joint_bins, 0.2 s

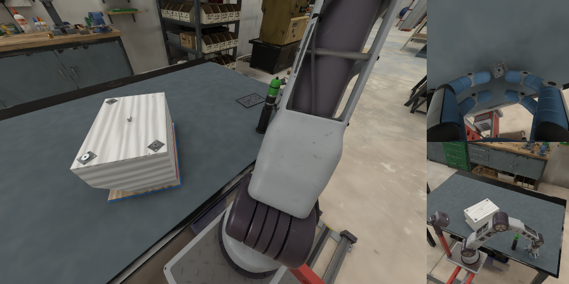R joints 66 30 100 -1 53 47, 538 -501 23, -3 3 -100, -39 -92 -2, 21, tips 18 -19 130, 18 19 131, -18 19 130, -18 -19 131. Torso joints 217. Base. Camera 311 138 430, 53 -45 -72, -65 -76 0

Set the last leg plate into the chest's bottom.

127 127 129 130 127 181 44 128 128 128 128 128 128 128 128 128 128 128 128 128 128 128 128
